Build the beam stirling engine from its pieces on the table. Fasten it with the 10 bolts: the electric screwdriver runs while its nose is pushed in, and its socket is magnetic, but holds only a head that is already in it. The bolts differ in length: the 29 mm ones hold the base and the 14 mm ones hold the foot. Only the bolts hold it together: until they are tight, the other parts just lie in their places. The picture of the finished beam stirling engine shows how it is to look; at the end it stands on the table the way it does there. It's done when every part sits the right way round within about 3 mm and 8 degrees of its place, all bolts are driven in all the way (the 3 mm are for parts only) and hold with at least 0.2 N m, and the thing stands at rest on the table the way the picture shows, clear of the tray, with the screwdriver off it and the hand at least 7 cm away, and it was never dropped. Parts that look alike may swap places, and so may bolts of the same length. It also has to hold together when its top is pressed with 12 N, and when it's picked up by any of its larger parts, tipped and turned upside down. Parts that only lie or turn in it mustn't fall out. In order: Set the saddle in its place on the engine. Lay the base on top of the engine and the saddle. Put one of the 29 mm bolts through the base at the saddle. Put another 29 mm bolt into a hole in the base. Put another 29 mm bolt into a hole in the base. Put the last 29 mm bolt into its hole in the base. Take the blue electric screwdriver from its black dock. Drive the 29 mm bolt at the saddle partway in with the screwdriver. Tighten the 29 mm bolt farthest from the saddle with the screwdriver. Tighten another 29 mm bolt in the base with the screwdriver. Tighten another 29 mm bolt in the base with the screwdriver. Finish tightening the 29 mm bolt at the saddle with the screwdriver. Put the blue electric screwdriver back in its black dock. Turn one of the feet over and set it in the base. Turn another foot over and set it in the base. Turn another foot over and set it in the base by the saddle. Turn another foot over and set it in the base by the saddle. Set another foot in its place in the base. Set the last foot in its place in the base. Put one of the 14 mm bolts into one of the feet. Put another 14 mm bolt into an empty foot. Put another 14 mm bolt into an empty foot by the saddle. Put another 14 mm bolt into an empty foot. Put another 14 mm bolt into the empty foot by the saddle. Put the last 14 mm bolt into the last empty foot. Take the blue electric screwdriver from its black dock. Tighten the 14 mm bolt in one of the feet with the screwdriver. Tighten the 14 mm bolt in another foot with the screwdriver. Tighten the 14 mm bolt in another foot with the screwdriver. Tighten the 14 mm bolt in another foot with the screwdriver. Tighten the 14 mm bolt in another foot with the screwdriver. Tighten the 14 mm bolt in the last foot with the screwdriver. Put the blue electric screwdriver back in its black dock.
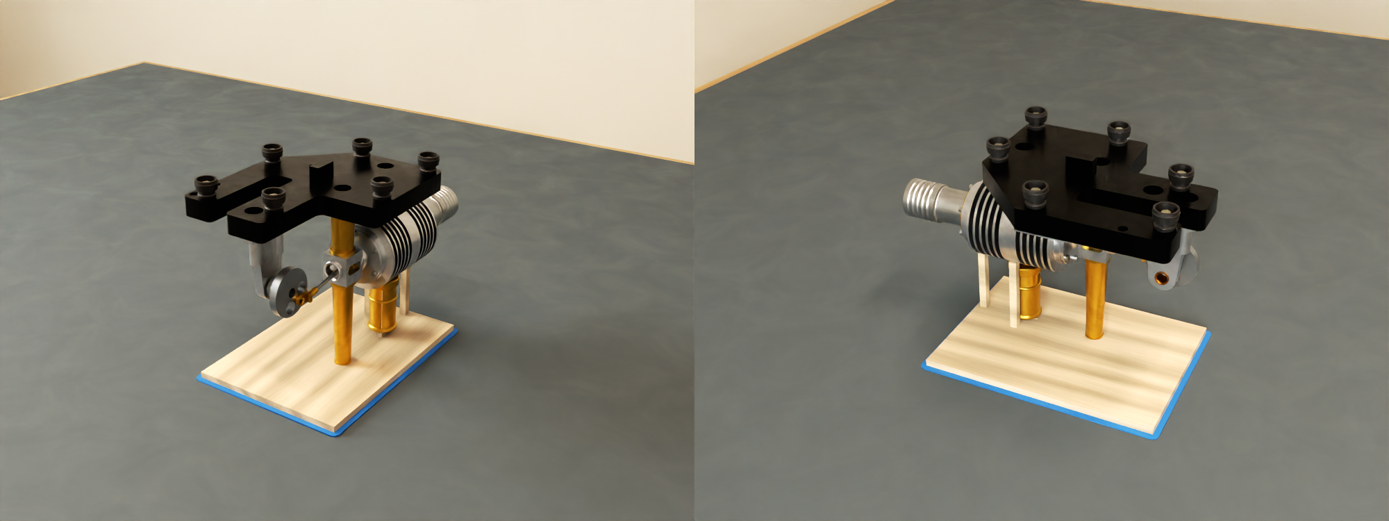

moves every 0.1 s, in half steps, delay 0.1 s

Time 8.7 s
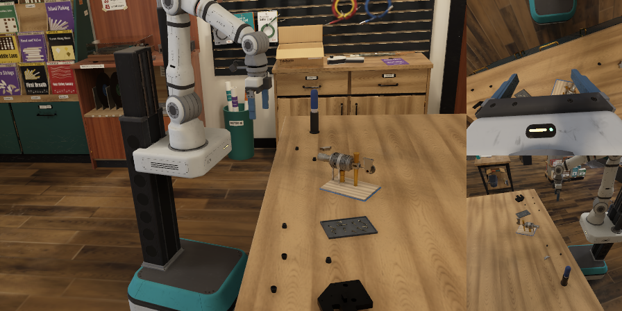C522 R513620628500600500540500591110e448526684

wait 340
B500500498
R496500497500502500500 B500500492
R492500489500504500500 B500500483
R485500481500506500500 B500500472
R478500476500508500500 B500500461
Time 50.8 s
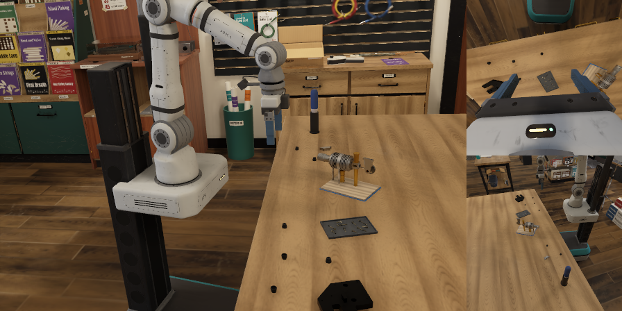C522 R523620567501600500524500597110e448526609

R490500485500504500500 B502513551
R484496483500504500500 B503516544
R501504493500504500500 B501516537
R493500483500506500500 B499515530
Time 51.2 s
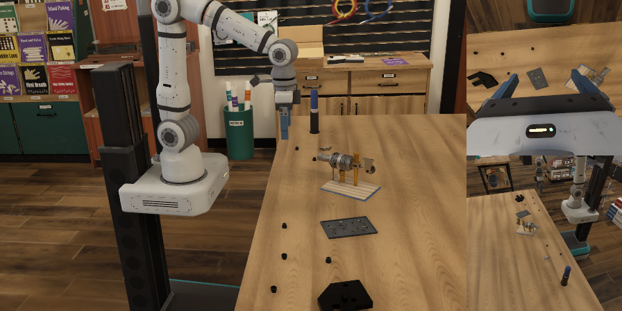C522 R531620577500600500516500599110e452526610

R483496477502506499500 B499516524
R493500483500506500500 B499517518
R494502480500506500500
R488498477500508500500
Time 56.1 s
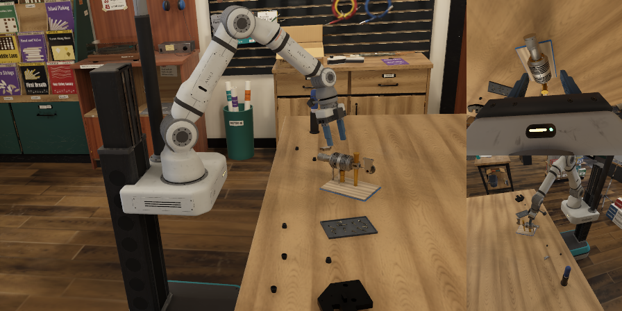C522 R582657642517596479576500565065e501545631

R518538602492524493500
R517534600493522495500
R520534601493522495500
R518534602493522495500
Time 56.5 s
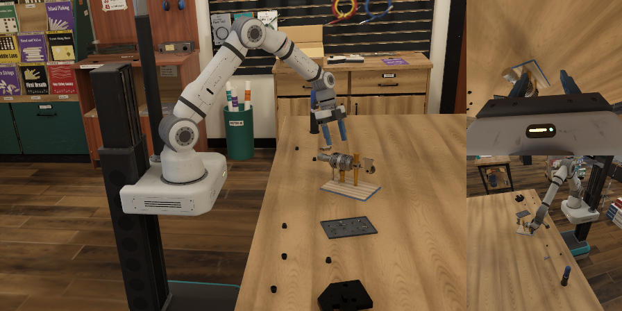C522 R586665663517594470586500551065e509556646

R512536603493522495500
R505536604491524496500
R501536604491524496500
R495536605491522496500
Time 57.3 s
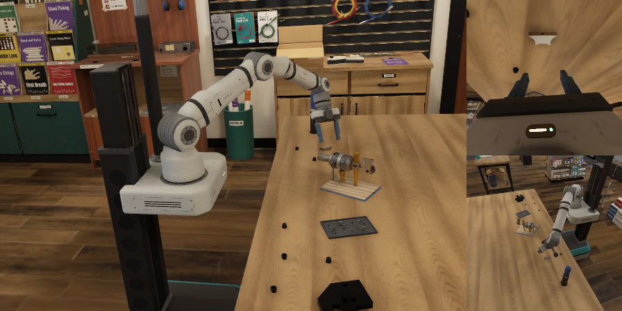C522 R587679704510588454598500520065e517591675

R490526546497508499500
R495524525499504498500
R498520510
R501514502
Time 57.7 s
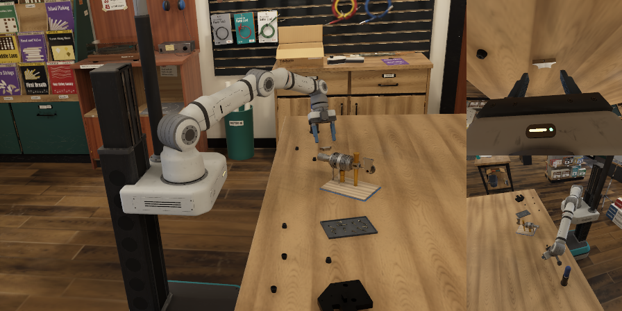C522 R585684715507587451599500513065e517607682

R500504500
hold
hold
hold
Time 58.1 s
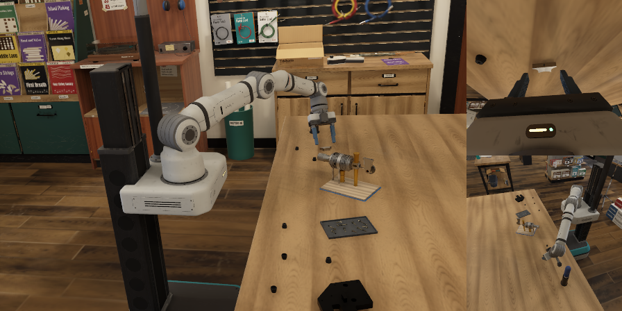C522 R585686715507587451599499513065e517608682

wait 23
R500502500
R502510499
R504518498
R504522495
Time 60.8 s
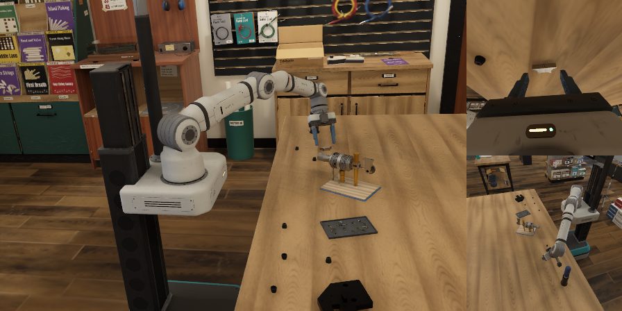C522 R586687715507587451599499513065e517609682

R504520498
R502516499
R500512500
hold
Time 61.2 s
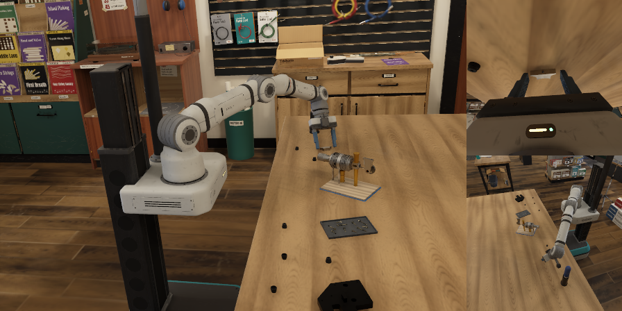C522 R586691715507587451599499513065e518612682

hold
R500500500500500500460
R500500500500500500460
R500500500500500500460
R500500500500500500460
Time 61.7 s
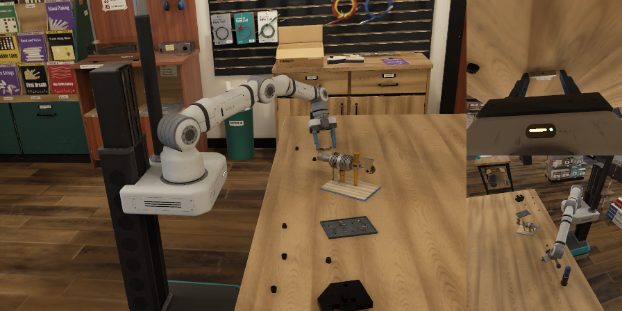C522 R586692714507587451599499513059e518613682

R500500500500500500460
R500500500500500500490
R500500500500500500490
R500500500500500500490
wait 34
R500490500
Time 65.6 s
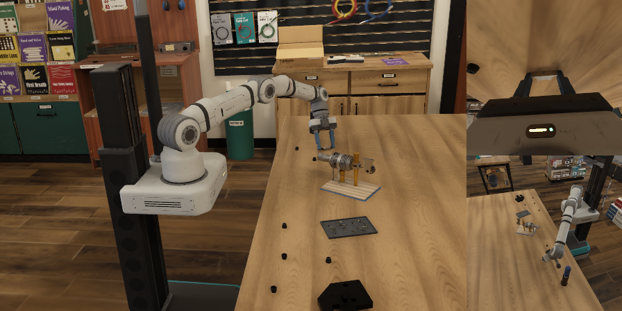C522 R586692714507587451599500513051e518613682

R497478499
R498468496503492501500
R501466493508482502500
R504462486514464504500
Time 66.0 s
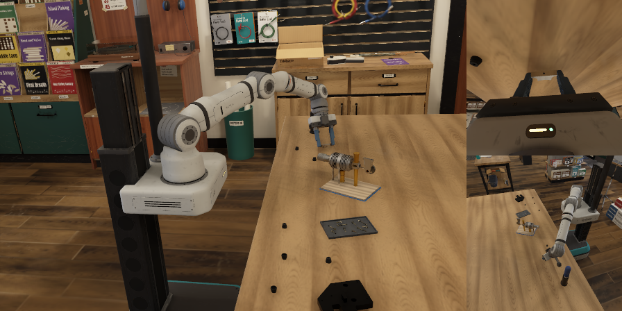C522 R586688714508588452599500517051e517608682

R502458478520448508500
R499456473524436510500
R498456471525434514500
R496460471523434517500
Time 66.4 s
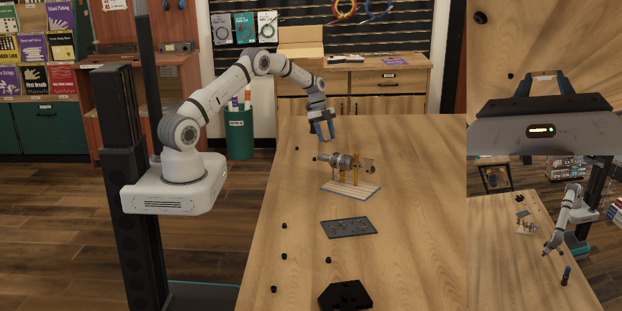C522 R586679710518594470585500552051e514585674

R494462472521434518500
R494464467518434522500
R494466463515434524500
R492468459511434526500
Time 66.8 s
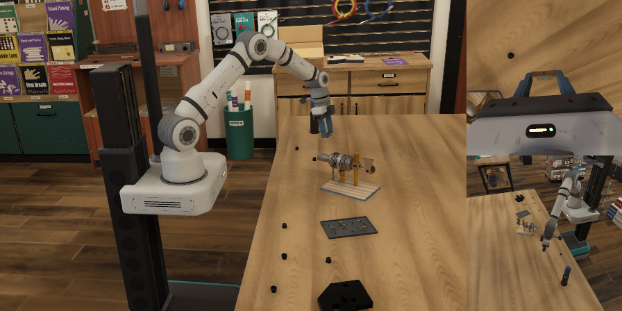C522 R585672703514599492552500585051e511568662

R490470456510432527500
R488472452505432527500
R490474451503432528500
R490474451499434528500
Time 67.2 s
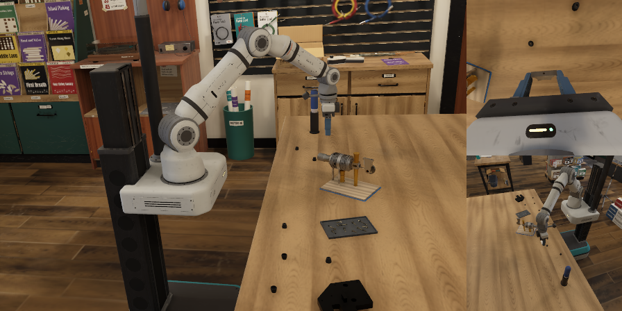C522 R583665693497600501507500600051e513564653

R491476448494434528500
R489478445492432527500
R490478442489432526500
R492480438486434525500
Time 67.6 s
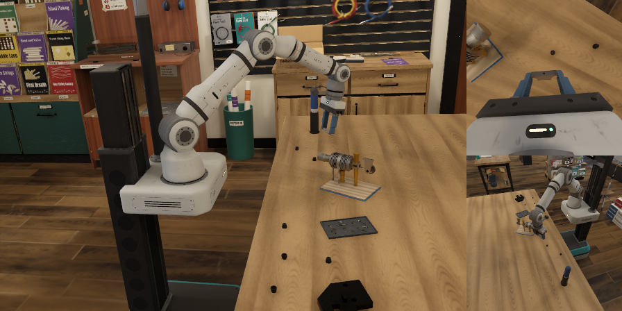C522 R581660682480598491460500592051e517566650

R495482439483434523500
R497484438482434521500
R496484437478432518500
R497486436476432515500
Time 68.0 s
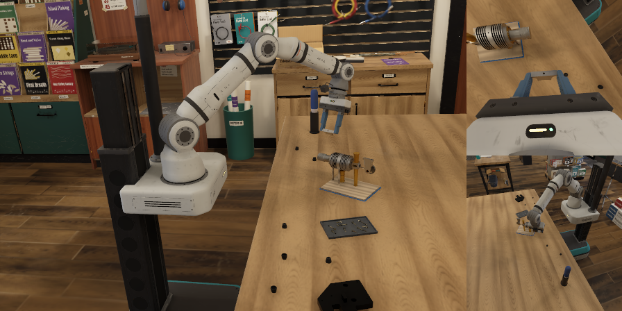C522 R580657669474591469423499564051e519568650

R498486437474432511500
R502486436473434510500
R505488436472434506500
R507490437472432503500
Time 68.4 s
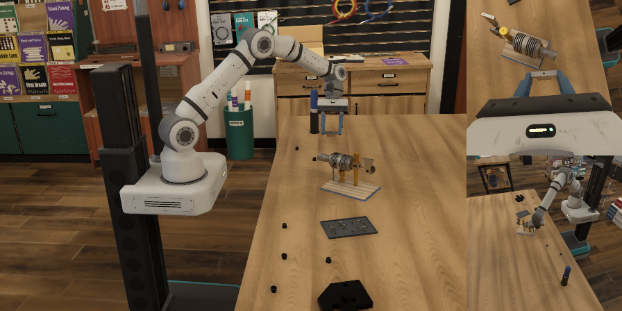C522 R580654655487582444402499521051e515565651

R508492439472432499500
R509492441473432496500
R510490442473432492500
R509490445474434489500
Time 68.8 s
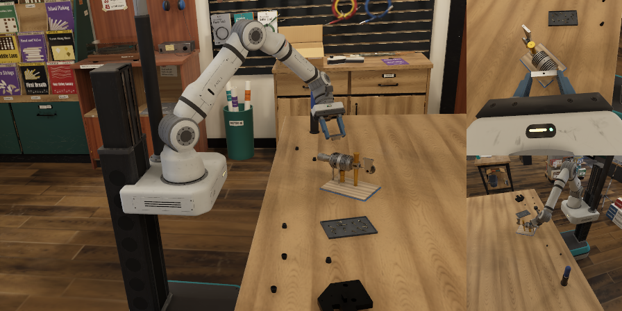C522 R582652643519569430403499474051e508557649

R507492449477436487500
R506496456482440487500
R504496464484448488500
R503504476488462490500
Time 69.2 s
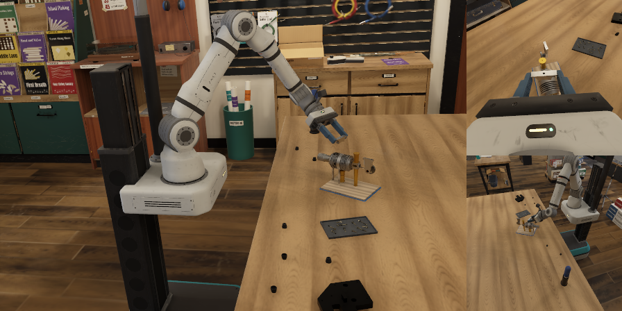C522 R584651633554555436424500435051e501548644

R503512485494476492500
R502520492497488495500
R500520496499496498500
R500512500
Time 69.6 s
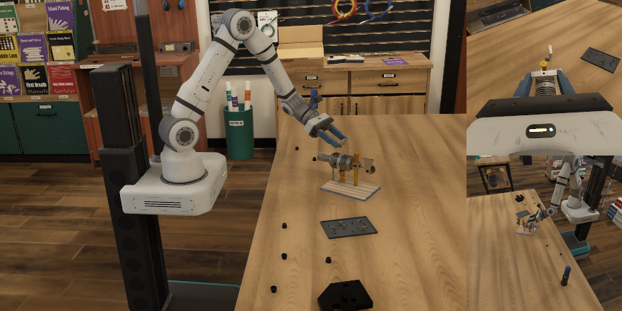C522 R585653630566549443435500424051e500547641

R500504500
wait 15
R500502500
R501510502
R503518501
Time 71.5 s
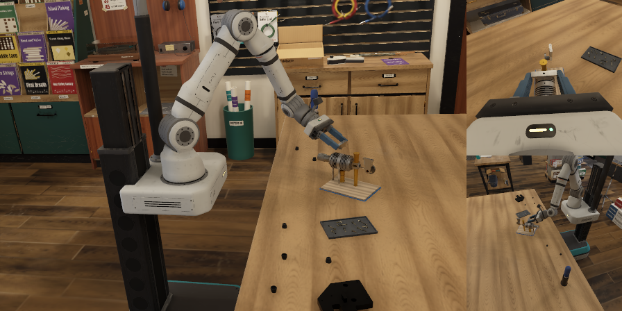C522 R585655630566549443435500424051e501548641

R503524501501498502500
R502524499
R500520500
R500514500
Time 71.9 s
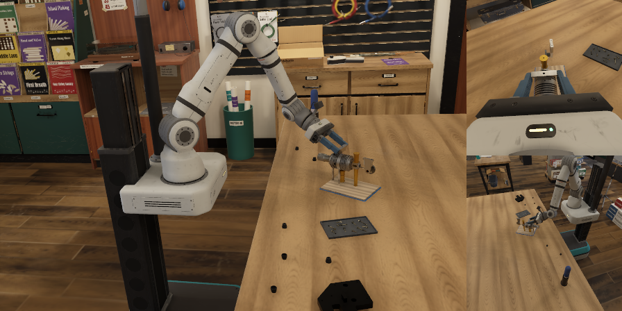C522 R585659630566550444435500424051e504550643

R500506500
hold
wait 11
R498502501
hold
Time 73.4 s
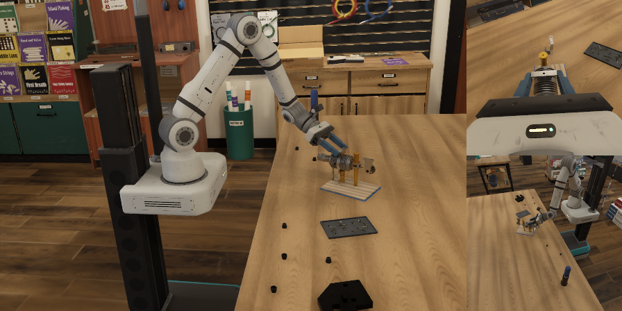C522 R585661630566550444435500424051e505551643

R499504503
hold
R500504500
R500504500
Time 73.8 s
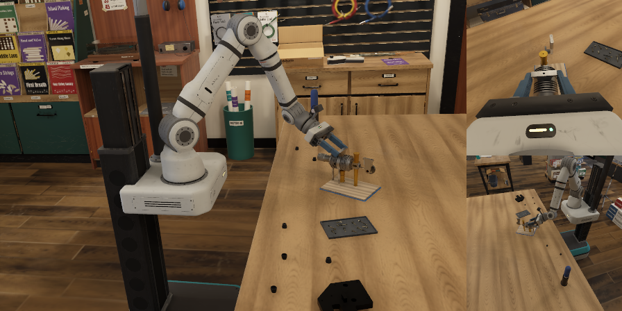C522 R585662630566550444435500424051e505552643

R498506501
hold
hold
hold
